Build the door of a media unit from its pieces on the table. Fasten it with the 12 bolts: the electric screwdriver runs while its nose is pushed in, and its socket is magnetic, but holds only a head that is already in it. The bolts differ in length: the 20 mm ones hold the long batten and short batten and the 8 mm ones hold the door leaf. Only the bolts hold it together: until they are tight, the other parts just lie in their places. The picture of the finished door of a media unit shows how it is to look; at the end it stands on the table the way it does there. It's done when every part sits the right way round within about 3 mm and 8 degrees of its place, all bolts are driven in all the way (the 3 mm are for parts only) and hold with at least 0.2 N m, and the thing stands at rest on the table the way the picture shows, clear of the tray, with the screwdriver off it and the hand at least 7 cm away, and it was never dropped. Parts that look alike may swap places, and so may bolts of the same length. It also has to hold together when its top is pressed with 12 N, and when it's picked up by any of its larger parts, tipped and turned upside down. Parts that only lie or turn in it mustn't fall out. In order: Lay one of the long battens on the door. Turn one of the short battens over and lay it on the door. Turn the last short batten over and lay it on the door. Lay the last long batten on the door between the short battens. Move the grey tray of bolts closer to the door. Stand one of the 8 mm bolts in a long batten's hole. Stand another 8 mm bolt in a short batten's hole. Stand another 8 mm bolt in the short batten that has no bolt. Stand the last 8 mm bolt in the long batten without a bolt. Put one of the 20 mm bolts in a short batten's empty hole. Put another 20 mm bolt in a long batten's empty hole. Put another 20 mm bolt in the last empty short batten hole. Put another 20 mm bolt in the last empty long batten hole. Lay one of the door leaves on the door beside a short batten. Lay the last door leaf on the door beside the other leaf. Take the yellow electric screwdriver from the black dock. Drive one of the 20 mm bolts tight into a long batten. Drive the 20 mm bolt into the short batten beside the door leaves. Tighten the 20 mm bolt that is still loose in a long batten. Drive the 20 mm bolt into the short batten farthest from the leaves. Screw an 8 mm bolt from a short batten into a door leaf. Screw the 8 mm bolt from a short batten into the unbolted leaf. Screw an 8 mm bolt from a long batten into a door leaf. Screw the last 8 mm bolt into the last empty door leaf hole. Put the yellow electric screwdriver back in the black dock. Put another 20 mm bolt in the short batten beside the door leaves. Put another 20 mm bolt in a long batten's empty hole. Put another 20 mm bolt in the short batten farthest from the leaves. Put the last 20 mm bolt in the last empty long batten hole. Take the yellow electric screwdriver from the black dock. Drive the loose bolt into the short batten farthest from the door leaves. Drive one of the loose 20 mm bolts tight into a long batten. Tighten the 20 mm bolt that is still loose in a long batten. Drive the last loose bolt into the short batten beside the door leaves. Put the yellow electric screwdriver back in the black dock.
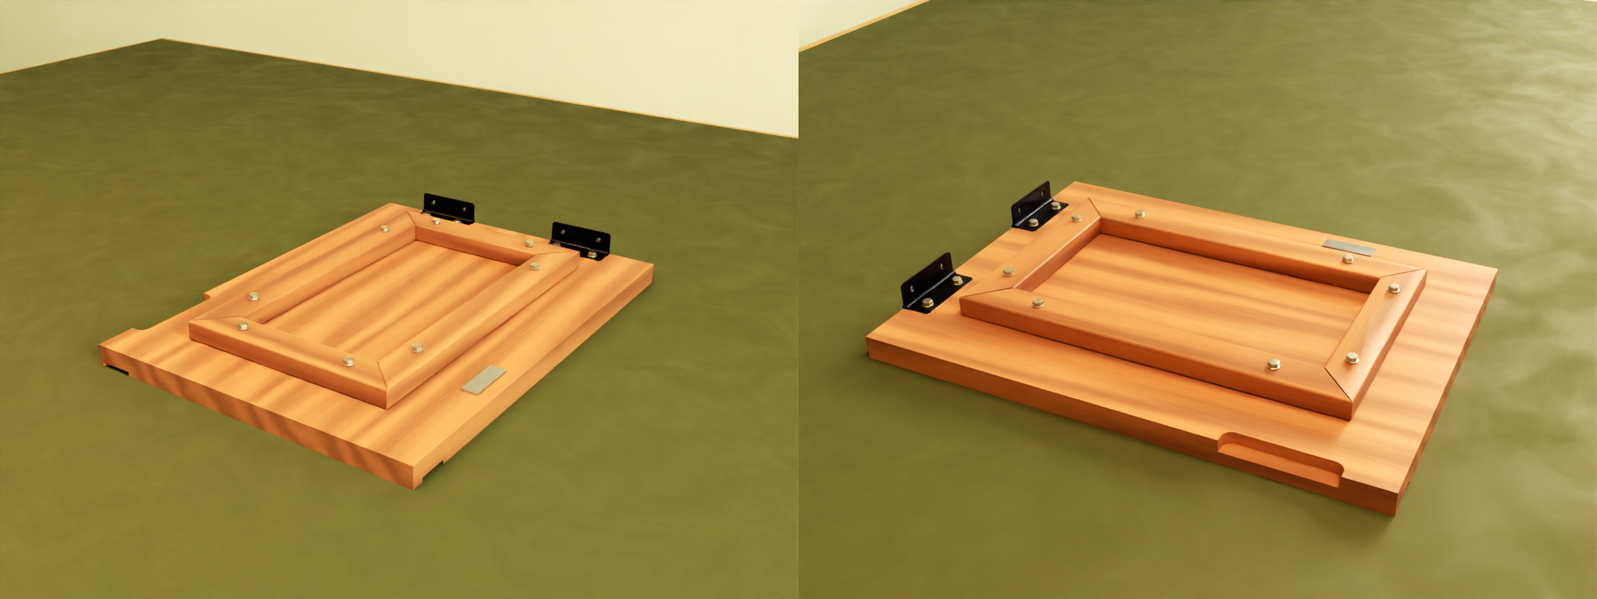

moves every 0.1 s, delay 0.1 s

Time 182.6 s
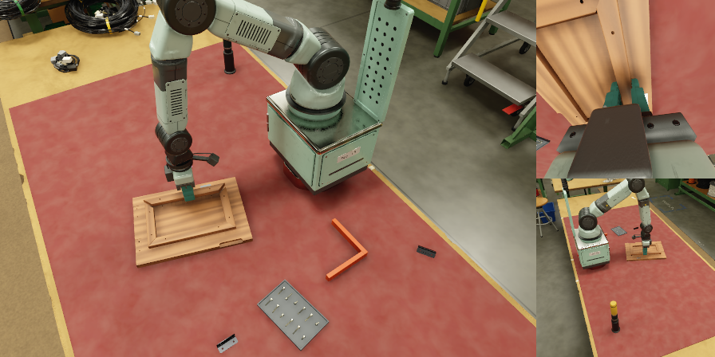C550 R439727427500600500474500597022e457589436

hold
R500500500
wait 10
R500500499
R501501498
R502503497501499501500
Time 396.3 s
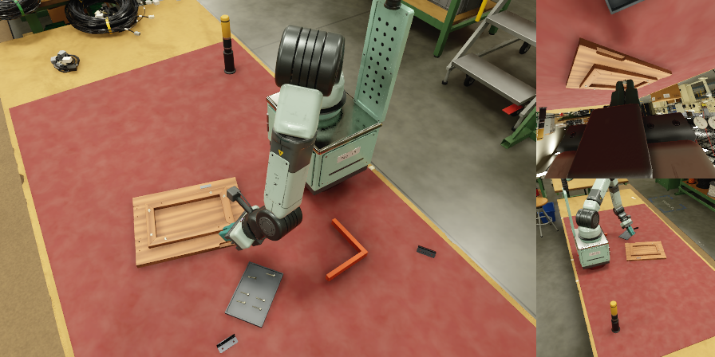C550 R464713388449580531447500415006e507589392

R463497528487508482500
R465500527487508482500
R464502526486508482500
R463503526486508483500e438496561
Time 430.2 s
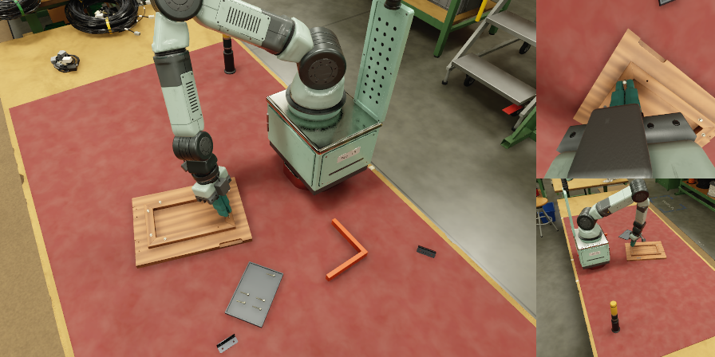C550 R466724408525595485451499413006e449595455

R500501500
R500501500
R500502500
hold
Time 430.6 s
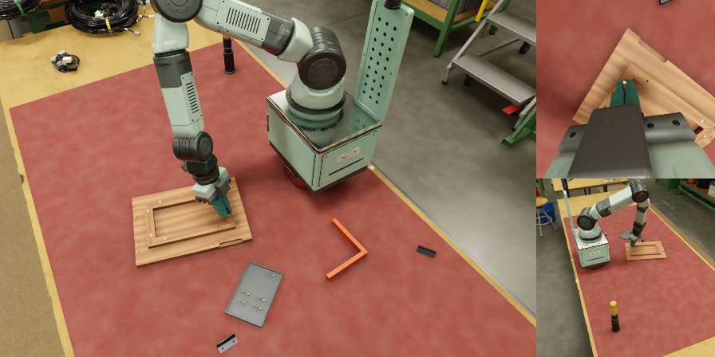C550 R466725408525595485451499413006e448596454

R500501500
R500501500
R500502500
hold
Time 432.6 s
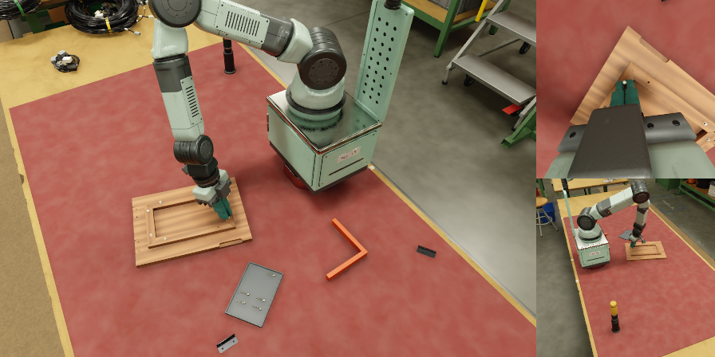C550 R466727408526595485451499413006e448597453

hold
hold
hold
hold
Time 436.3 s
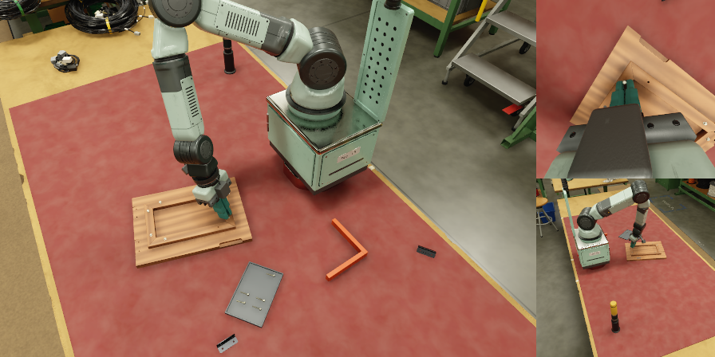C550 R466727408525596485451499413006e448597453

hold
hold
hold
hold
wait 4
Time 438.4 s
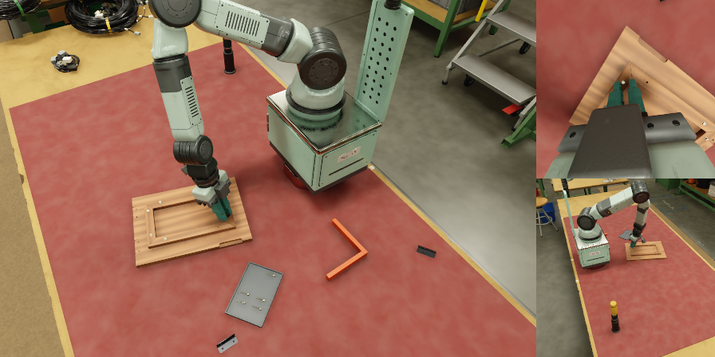C550 R466727408525596485451499413013e448597453

R503495498501500502500
R505489494503500504500
R508489485506499509500e528474453
R511492479508499513500e543473429
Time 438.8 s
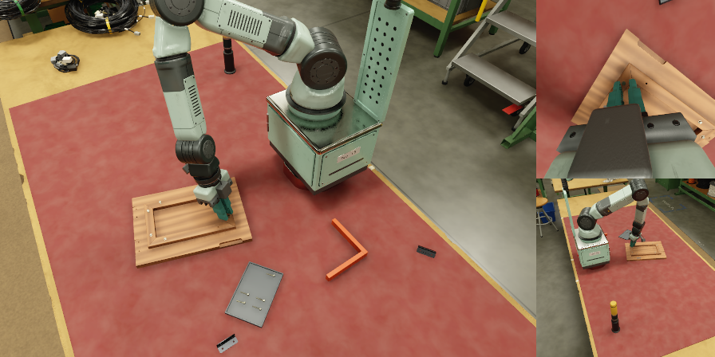C550 R467724406521597487451499413014e454591443

R513493474509498516500e557475420
R513492472509498517500
R513491472509498517500e566486438
R513491471509498517500
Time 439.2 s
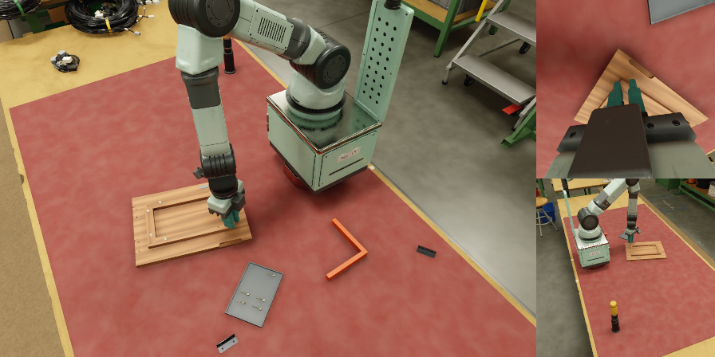C550 R472722397502600498454500411014e472584419

R514493466510498520500e562501453
R516494460512498524500
R518496457513498526500
R520497456513498526500
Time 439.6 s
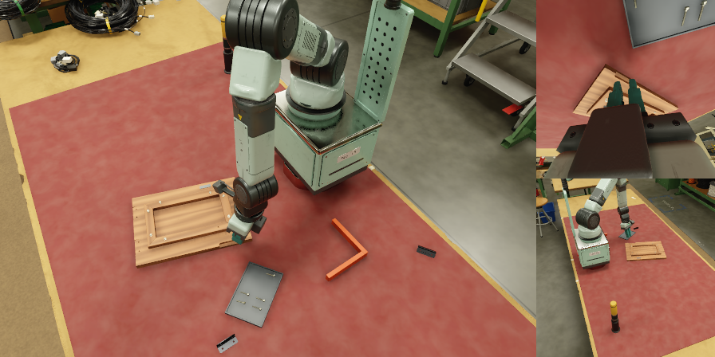C550 R479718381469594514457499410014e504586395

R520499457513497526500
R520500457513497527500
R520503458512497527500
R521505458511497526503
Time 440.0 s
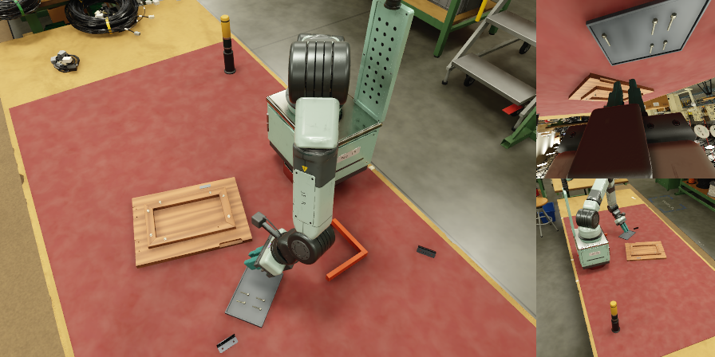C550 R486717365441576526459500409014e520598384

R520509464510498523500
R517514472508498519500
R510518484505499512500
R504519494502499505496
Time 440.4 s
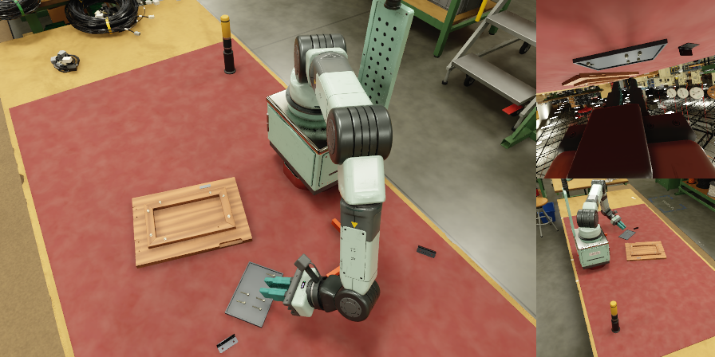C550 R495722349418546533462500407017e539629375

R500513499
hold
hold
R500500500
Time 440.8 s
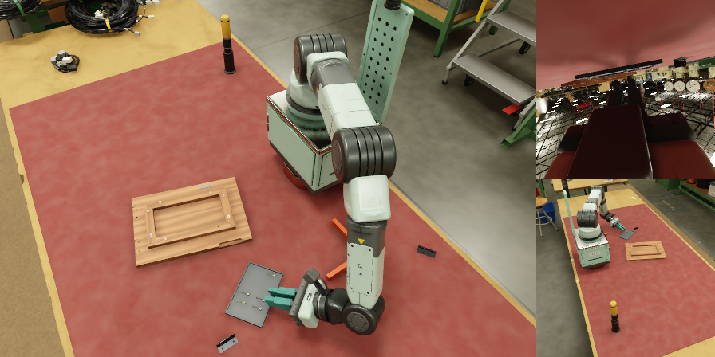C550 R496726348417544533463500407013e539632374

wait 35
R499500500
R492501503
R483502507500501500500
R476502509
R472502511500501500500
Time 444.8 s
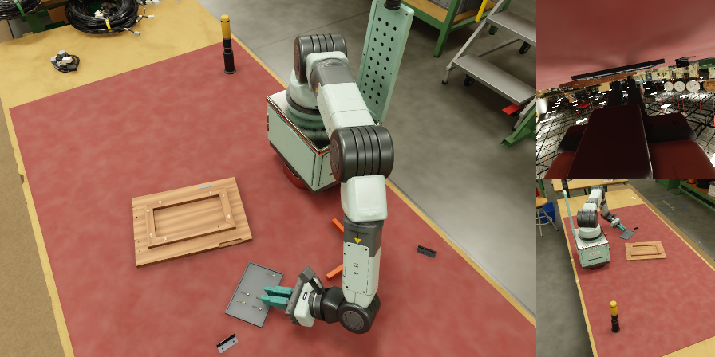C550 R493726350417544534462500407013e538632374

R476503509500501500500
R481505508
R490507505
R495507503
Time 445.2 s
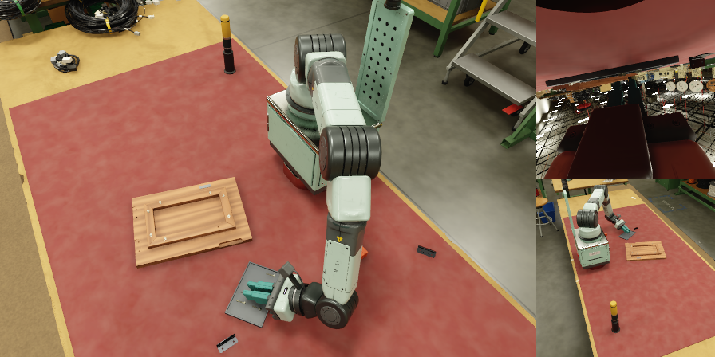C550 R482728354417544535461500408013e532632374

R498505501
hold
hold
hold
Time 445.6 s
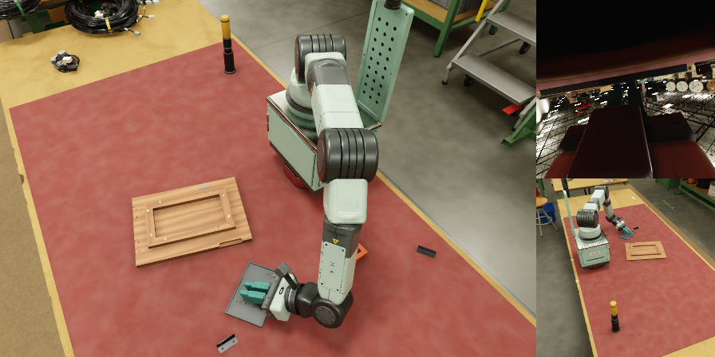C550 R481730354417544535461500408013e532633374

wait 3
R501501499
R501501498
hold
R500501499
R500502500
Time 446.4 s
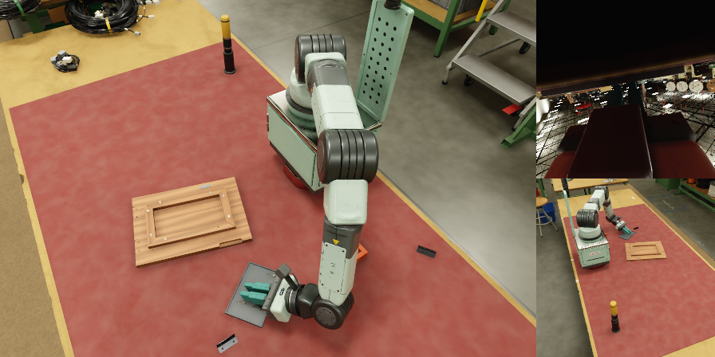C550 R481730354417544535461500408013e532633374

hold
R500501500
R500501500
R500501500
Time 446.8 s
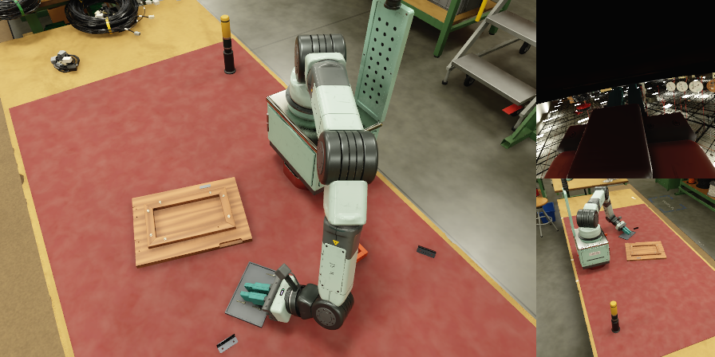C550 R481731354417544535461500408013e532634374

R500501500
R500502500
hold
hold
R500501500
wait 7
R501502500500500500487
hold
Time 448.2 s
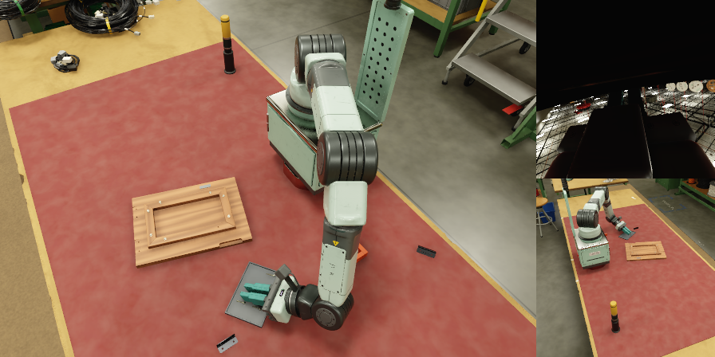C550 R481731354417544535461500408013e532634374

R500501501
hold
hold
hold
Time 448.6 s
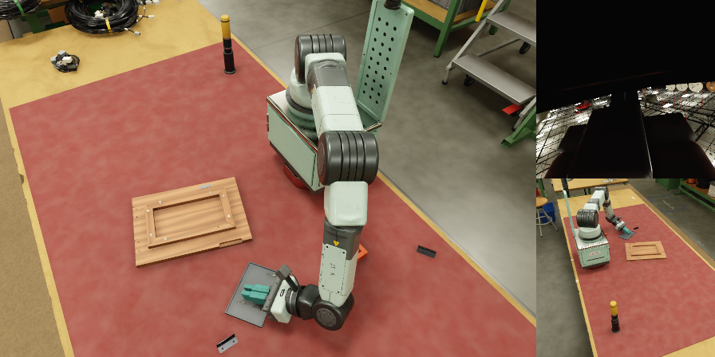C550 R481731354417543535461500408006e532634374

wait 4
Re508501500
hold
hold
R500501500
hold
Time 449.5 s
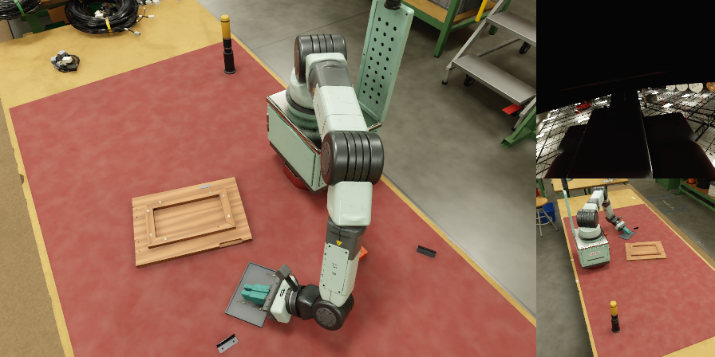C550 R481731354417543535461500408006e534634374

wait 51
R500500500
R500491500
R500479500500501499500
R499471502499501497500
R496471507498501494500
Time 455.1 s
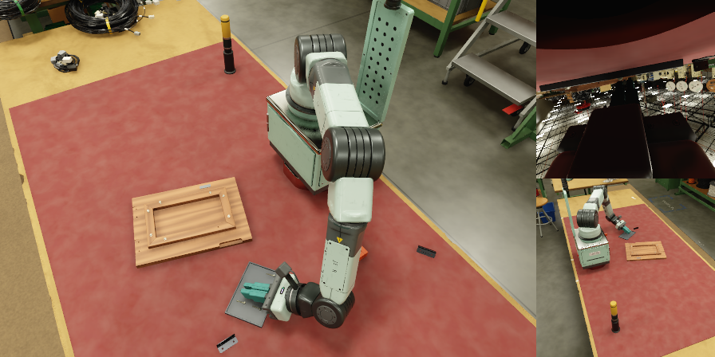C550 R481725354418544535461500408006e534627375

R491477516495503488500
R487484525491505481500
R485489533488506475500
R487493537486506472500
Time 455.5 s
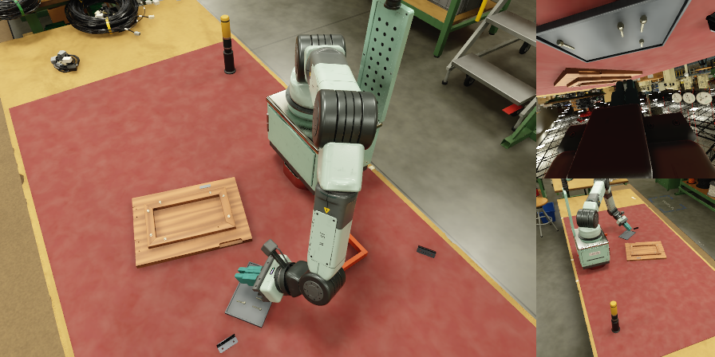C550 R477717362430564533457500410006e522604381

R487495538485506471500
R487497537484506472500
R487500536483506472500
R488503535483506472500
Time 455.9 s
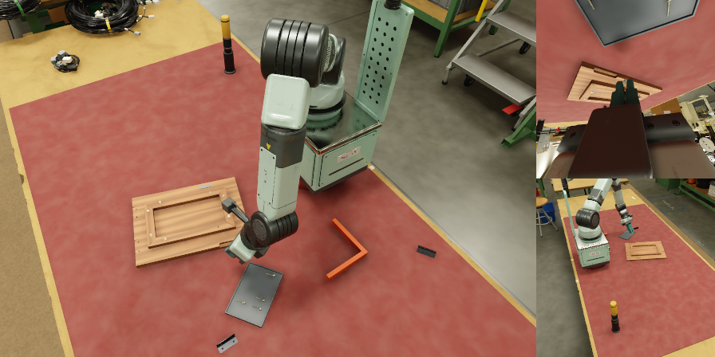C550 R472715377465591520449500414006e498585398

R490505530484505475500e434488554
R490506527485505478500e437498555
R490506526486505479500e436506563
R490505525487504480500
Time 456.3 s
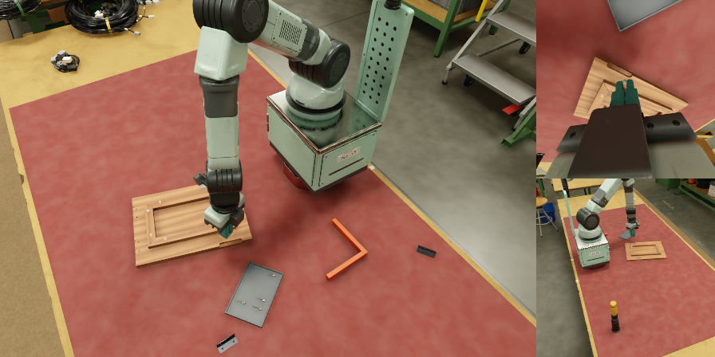C550 R467717390499600500443499418006e472582421

R489503524486504481500e440521582
R491505518488503486500
R494509510493502491500
R498510503497501496500
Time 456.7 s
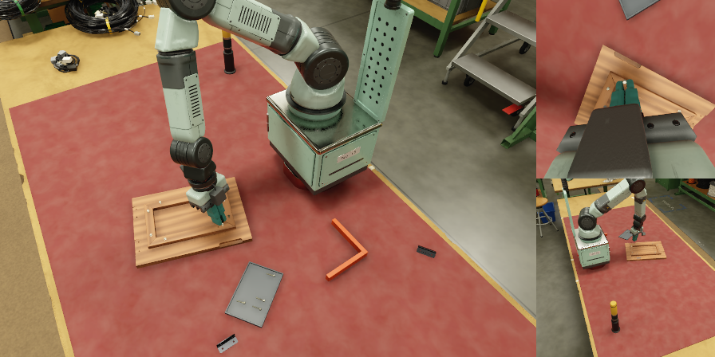C550 R463719399521596482439499421006e453591447

hold
hold
hold
R500500501
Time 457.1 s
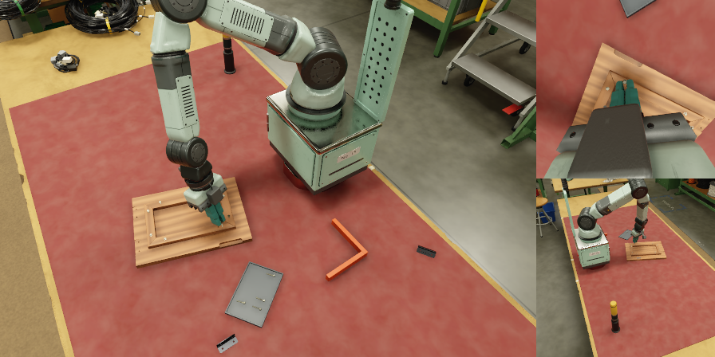C550 R463721399523595481438499421006e451593448

hold
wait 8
R497501500
R494503502
R492505504
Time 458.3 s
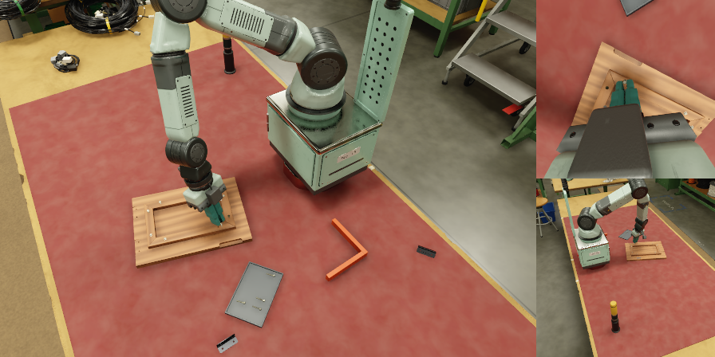C550 R462721400523595481438499421006e451593449

R491505505
R493504504
hold
R499501500
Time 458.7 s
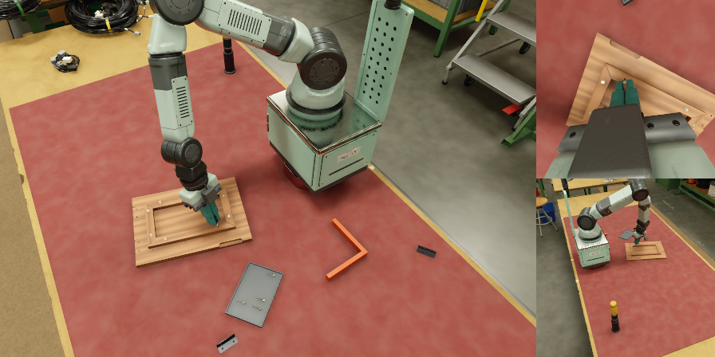C550 R459723401523595481438499421006e449595451

hold
R500500500
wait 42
R501500500499500500500
R502501501
R502501501499500499500
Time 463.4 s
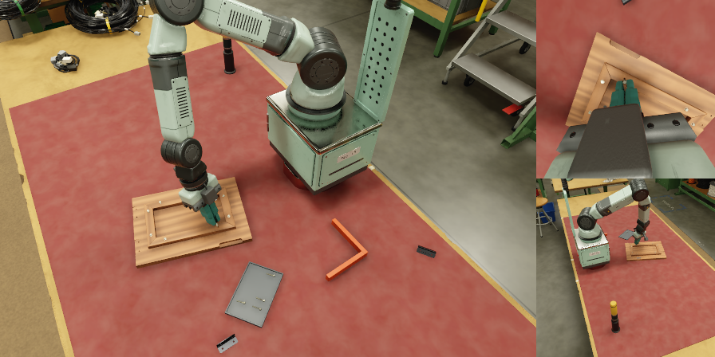C550 R459723401523595480438499421006e449595451

R501501500
R500501500
R500502500
hold
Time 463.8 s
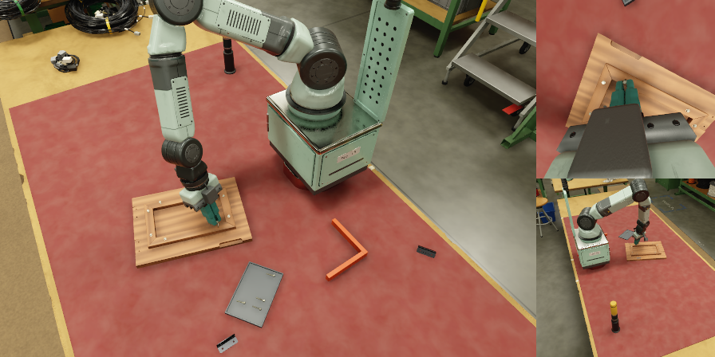C550 R460724401524595480438499421006e449596452

R500501500
R500501500
R500502500
hold
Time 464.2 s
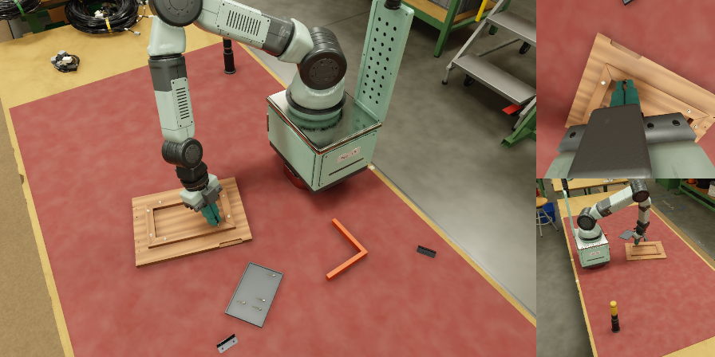C550 R460724401524595480438499421006e448596452

hold
hold
hold
hold
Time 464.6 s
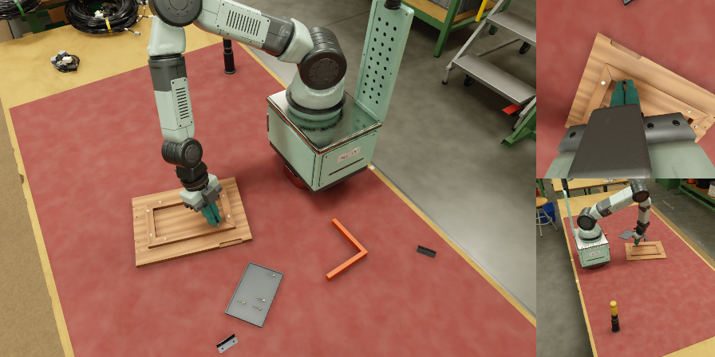C550 R460724401524595480438499421006e448596452

hold
hold
hold
hold
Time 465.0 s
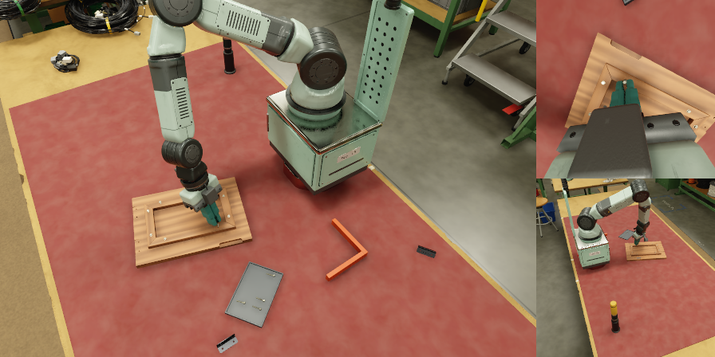C550 R460724401524595480438499421006e448596452

hold
Re499502502
hold
hold
